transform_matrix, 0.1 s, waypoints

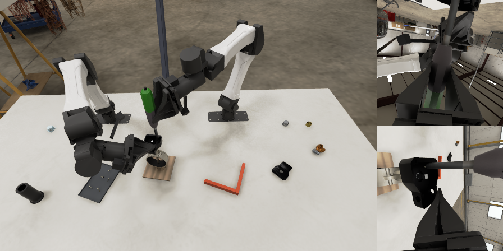R 376 -12 194, -12 88 -47, -7 46 88, 0. L 331 1 284, 56 -81 -18, 82 57 0, 30. Camera 752 130 717, -66 -3 -75, 0 100 -3
right matrix: -0.991 -0.066 -0.117 0.376 -0.134 0.462 0.877 -0.012 -0.004 0.884 -0.467 0.194; gripper: 0.000
left matrix: -0.108 0.824 0.556 0.331 0.150 0.566 -0.811 0.001 -0.983 -0.004 -0.185 0.284; gripper: 0.030

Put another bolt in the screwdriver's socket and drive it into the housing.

right matrix: -0.991 -0.063 -0.116 0.376 -0.132 0.465 0.876 -0.013 -0.001 0.883 -0.469 0.195
left matrix: -0.123 0.824 0.553 0.332 0.163 0.567 -0.807 0.001 -0.979 -0.009 -0.204 0.284; gripper: 0.020
